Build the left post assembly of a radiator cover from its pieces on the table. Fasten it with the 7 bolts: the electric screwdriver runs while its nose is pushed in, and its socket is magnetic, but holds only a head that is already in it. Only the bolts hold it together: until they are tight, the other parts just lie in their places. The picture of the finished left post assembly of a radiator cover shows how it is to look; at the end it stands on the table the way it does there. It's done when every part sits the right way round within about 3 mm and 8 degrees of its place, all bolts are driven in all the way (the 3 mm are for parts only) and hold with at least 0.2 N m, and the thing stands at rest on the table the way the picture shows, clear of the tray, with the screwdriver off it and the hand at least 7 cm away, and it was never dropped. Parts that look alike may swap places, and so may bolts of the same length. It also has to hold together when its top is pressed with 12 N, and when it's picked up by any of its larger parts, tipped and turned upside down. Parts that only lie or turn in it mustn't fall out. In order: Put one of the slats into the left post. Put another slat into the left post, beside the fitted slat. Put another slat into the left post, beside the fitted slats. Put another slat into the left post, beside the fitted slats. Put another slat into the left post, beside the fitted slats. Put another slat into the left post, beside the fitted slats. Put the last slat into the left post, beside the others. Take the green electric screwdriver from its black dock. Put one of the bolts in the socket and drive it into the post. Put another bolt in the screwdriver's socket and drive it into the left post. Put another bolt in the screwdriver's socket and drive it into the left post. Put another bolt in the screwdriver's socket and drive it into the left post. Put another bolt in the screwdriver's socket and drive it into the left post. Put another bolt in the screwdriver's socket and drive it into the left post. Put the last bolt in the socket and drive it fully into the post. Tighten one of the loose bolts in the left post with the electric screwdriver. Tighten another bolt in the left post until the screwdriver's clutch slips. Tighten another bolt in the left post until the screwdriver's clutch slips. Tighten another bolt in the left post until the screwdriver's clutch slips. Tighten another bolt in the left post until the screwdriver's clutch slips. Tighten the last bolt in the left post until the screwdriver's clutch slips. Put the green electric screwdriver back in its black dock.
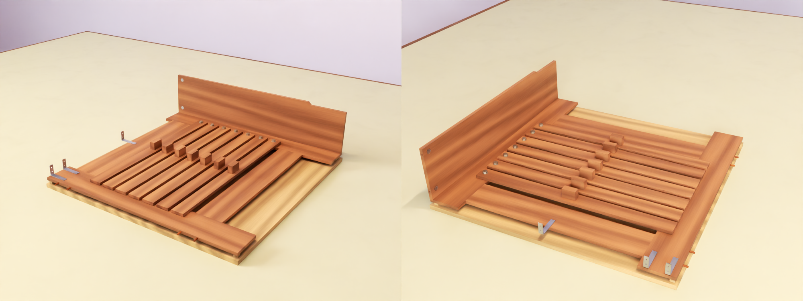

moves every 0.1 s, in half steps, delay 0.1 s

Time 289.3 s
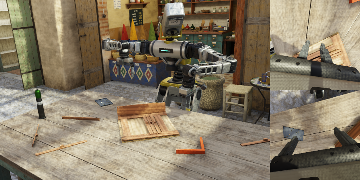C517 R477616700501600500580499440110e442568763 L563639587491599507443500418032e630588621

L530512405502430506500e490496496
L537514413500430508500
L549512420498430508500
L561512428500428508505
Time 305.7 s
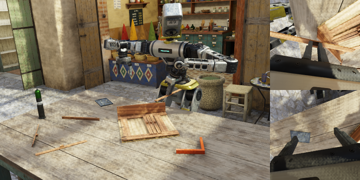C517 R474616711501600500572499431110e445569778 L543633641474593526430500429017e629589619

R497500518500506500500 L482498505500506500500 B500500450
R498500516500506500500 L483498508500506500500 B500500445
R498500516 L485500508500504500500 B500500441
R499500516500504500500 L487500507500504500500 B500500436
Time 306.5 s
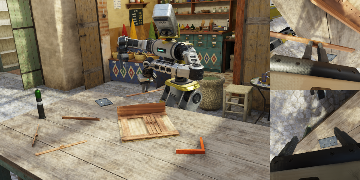C517 R473616753501600499536499407110e474570825 L506633660487593535406500465017e575592606

R503500510 L494500505498504501500 B500500420
R504500507500502500500 L494500506 B500500418
R503500505 L496500505 B500500418
B500500417
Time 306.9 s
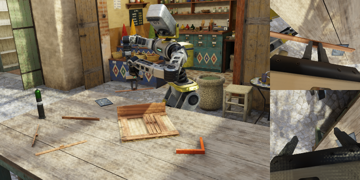C517 R481616777500600499510499400110e501571847 L489633679497593536400500491017e541592609

L500498503 B500500417
B500500418
L500500500 B500500420
R498500499 L501500496 B500500421
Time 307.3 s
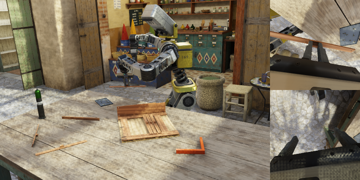C517 R495616798500600499484499401110e532571860 L477633701506593536401500517017e510592620

R497500498 B500500423
R496500495 L501500494 B500500426
R494500495501498498500 L502500492500498500500 B500500430
R494500495501496498500 L502500490502496501500 B500500434
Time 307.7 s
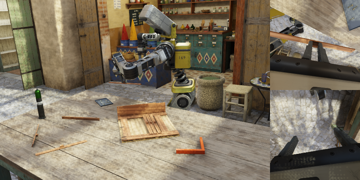C517 R512616813500600499461499408110e562571865 L472633723514593533408500540017e485592636

R491500494500496500500 L500500489 B500500438
R489500494 L499500489501496498500 B500500442
R489500495500496500500 L499500487 B500500447
R487500493500496500500 L499500485500496500500 B500500453
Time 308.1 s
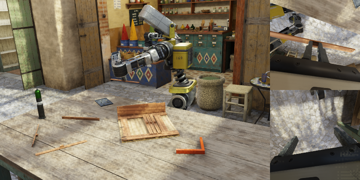C517 R526616821500600499446499416110e584570863 L472633739520593531416500555017e469592651

R485500493500496500500 L499500484500494500500 B500500459
R483500493500494500500 L499500482500494500500 B500500465
R483500494500494500500 L498500482500496500500 B500500471
R483498492500494500500 L498500482500494500500 B500500478
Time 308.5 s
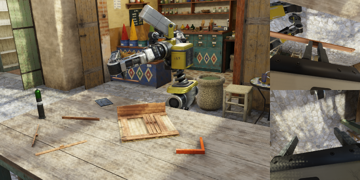C517 R535616824500600499438499421110e598570860 L473633748523593529422500563017e460590661

R483498493500494500500e480488502 L497500482500494500500 B500500485
R482500493500494500500 L497500480500494500500 B500500491
R482502493500494500500 L497500480500494500500 B498500497
R482502493500496500500 L497500484500496500500 B491500500
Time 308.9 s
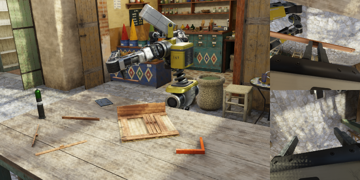C517 R535616824500600499438499421110e599568859 L473633748523593529422500563017e460588661

R488498495500496500500 L499500488500496500500 B480500500
R496498498 L502498492 B468500500
R500498498 B457500500
B449500499
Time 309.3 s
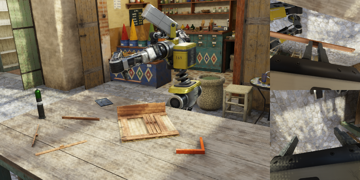C517 R539616819501600498441499420110e602568855 L479633741522593529420500560017e468587653

R502498498 L500500498 B442500499
B438500499
B436500499
R500500500 B437500499
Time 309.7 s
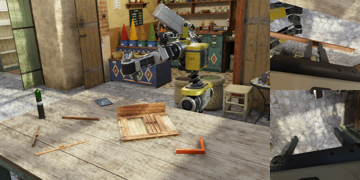C517 R559616804500600498440499420110e622568840 L499633726522593529420500561017e487587638

B440500500
B445500500
B452500500
B461500499
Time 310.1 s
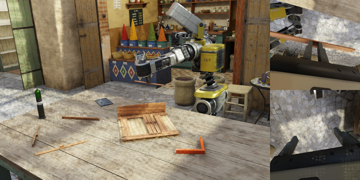C517 R581616787500600499440499420110e643568823 L520633710522593530420500561017e509587622

B471500499
R498502502500500500500 B482500500
B493500502
R492500498500498500500 L498500496 B500500512
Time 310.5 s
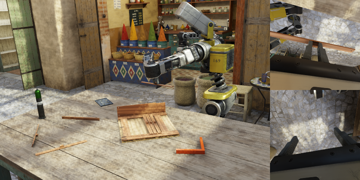C517 R592616779500600499440499420110e654568815 L531633701522593530421500561017e520587613

R480500493500494500500 L497500482500494500500 B501500528
R467500486500490500500 L496500464500490500500 B500500545
R463500481500488500500 L498500456500488500500 B500500556
R468500482500488500500 L500500464500488500500 B500500560
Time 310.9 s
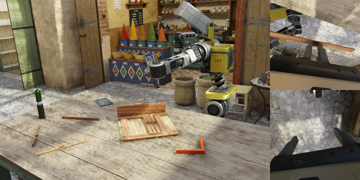C517 R581616774500600499450499413110e640567817 L530633690519593532414500551017e529585601

R480500488 L502500478 B499500557
R497500497 L501500494 B499500548
R513500507500504500500 L499500512500504500500 B500500533
R523500520500510500500 L495500532500508500500 B500500515
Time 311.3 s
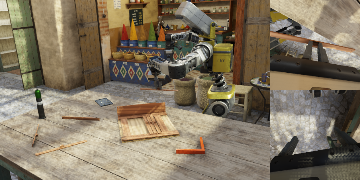C517 R563616762500600499471499404110e612567815 L532633668511593535405500530017e551582581

R530500529500512500500 L490500543498512499500
R532500525500510500500 L492500537498512499500
R520500515500508500500 L496500524500508500500
R508500507 L498500512
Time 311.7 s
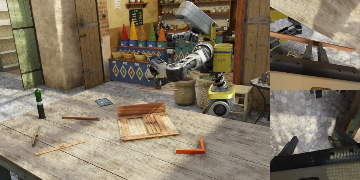C517 R567616765500600499466499406110e617568818 L531633674513593534406500535017e546586586

R503500503
hold
hold
hold
hold
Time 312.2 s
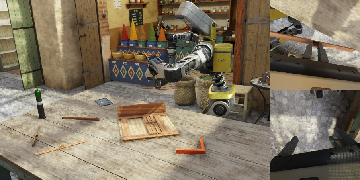C517 R568616766500600499465499407110e619568818 L531633675513593534407500536017e544587587

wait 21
L494500494500504500500
L477500480500512500500
L460500463500520500500
L447500451500530500500
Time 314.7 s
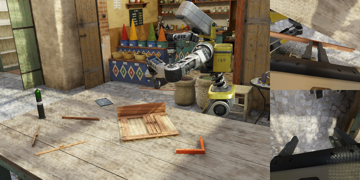C517 R568616766500600499465499406110e619568818 L528633672516593533409500542017e545587586

L436500439500536500500
L425498433500540500500
L423498428499542502500
L424498424499544502500
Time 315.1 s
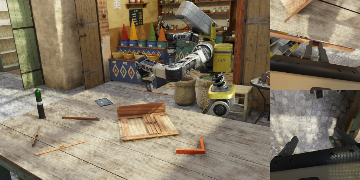C517 R568616766500600499465499406110e619568818 L515633660524593529422501563017e545586587

L432500420499546502500
L444502414499550502500
L456502405497546501500
L468502401497536501500
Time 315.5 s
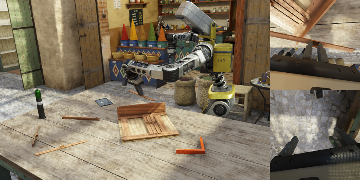C517 R568616766500600499465499406110e619568818 L500633642532593519448500586017e542587590

L483500399499530502500
L505500396499526502500
L520506395497526501500
L526516397498528499500
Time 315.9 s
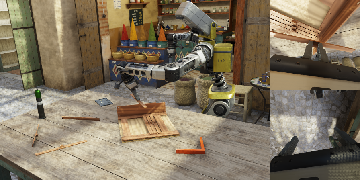C517 R568616766500600499465499406110e619568818 L497633620535593511470500596017e544586587

L523534411500524500500
L515566437500514500500
L508584465
L503582484e497510503
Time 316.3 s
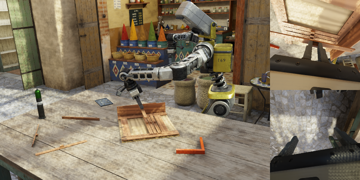C517 R568616766500600499465499406110e619568818 L502641601537593504486501599017e551584581

L499566496
L499546502
L501530503
L501514503
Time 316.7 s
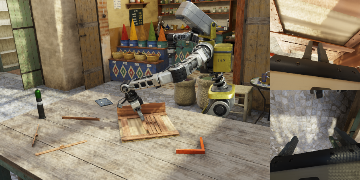C517 R568616766500600499465499407110e619568818 L502656599537593504487501599017e550587583

hold
hold
hold
hold
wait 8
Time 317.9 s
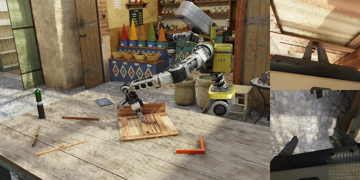C517 R568616766500600499465499406110e619568818 L502658599537593504487501599017e550587583

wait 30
L500502500
L501506498501500503500
L499512497503500505500
L499514497
L500516500
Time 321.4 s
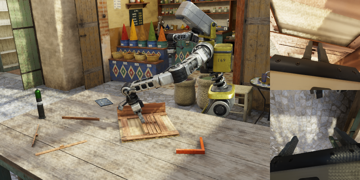C517 R568616766500600499465499406110e619568818 L502660599535594505487500599017e551587582

L499514502
L500510500
L502508501
L501508503
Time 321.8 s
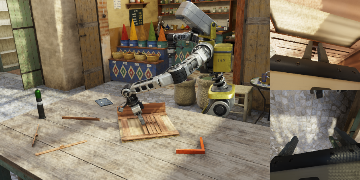C517 R568616766500600499465499407110e619568818 L502662599535594505487500599017e550588583

L497506501
hold
L497504497
hold
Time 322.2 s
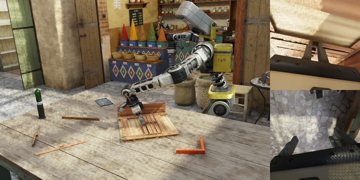C517 R568616766500600499465499406110e619568818 L502662599535593505487500599017e550588583

L499504496
L503504497
L505504497
L504504499
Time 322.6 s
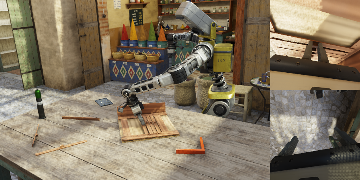C517 R568616766500600499465499407110e619568818 L502662599534594505487499599017e550588583

L504504501
L501504503
L499504502
L498504499
L499504497
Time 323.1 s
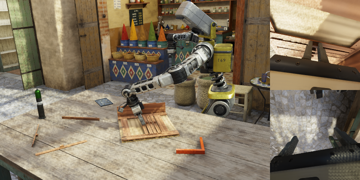C517 R568616766500600499465499406110e619568818 L502662599535594505487500599017e550588583

L499504496
L500504494
hold
L500504494
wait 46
L503500492500500500515
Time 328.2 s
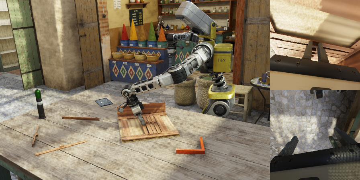C517 R568616766500600499465499406110e619568818 L502662599535594505487499599017e550588583

L501492492
L499472496
L500444500
L497422503
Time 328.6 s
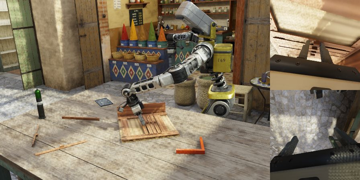C517 R568616766500600499465499406110e619568818 L502658598535594505487499599032e552586581

L493412508
L487420527499504502500
L479442558499508504500
L473464582499512504500
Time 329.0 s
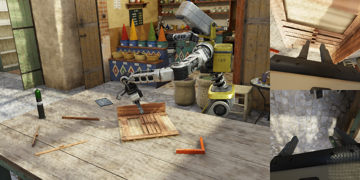C517 R568616766500600499465499406110e619568818 L501642601534594505488499599032e552583581

L472480592498512506500
L474490597500512506500e458508539
L478494598500514506500
L486494599500514506500
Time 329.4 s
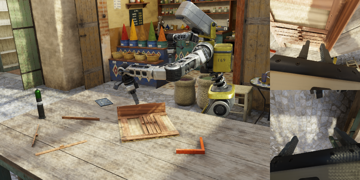C517 R568616766500600499465499406110e619568818 L495636620530595501497500600032e543586588

L501494597502514507500
L519494595501518511500
L537496590501526515500
L552498585503530516500
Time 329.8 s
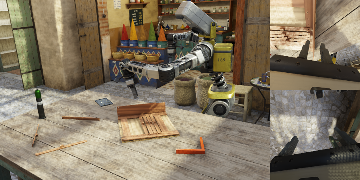C517 R568616766501600499465499406110e619568818 L495635642524597498509500600032e536588596

L566498575504530514500
L575498565504528514500e498500499
L582498557504526512500
L582496552505526510500
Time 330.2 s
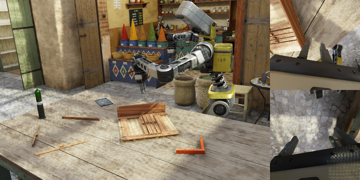C517 R568616766500600499465499407110e619569818 L508635659510599496531501595032e535589597

L578496551505526510500
L570496544505522510500
L555498537506518508500
L538500525505512504500
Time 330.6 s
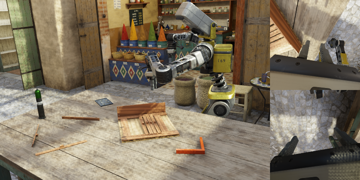C517 R568616766500600499465499406110e619569818 L525633670501600498548501588032e534591600

L517500512502506501500
hold
L500500500
hold
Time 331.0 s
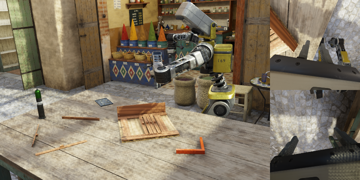C517 R568616766500600499465499406110e619569818 L530633673499600500553501585032e532592602

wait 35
E497499
E481493
E452484
E418473
